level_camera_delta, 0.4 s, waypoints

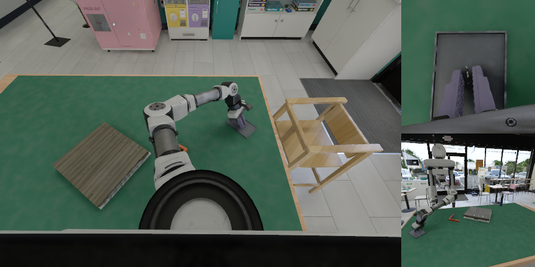R 227 680 489, 45 85 -28, -53 0 -85, 13. Base. Camera 702, 0 85 53, 100 0 0

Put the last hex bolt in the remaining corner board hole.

R495491501475501460500 B500500500
